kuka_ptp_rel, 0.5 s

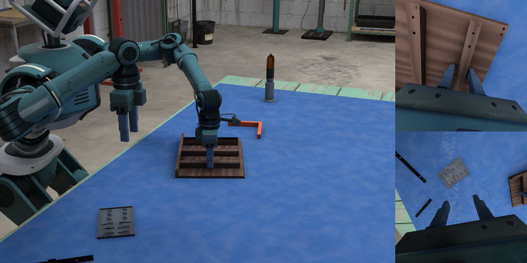R joints 111 70 -82 109 -73 113 -135, 379 -339 254, 0 1 -100, 3 100 1, 56. L joints 101 3 -120 68 -67 68 67, 524 0 27, 0 0 -100, 16 -99 0, 32. Torso joints 276. Base. Camera 804 -1533 747, -19 91 -37, 98 20 -1

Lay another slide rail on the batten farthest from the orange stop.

R: PTP_REL {A1 -3.52, A2 4.01, A3 -1.51, A4 -7.12, A5 -7.69, A6 -2.00, A7 33.31}
R: GRIP(59.8)
L: PTP_REL {A1 0.11, A2 -0.01, A3 0.13, A4 -0.24, A5 0.15, A6 0.26, A7 -0.23}
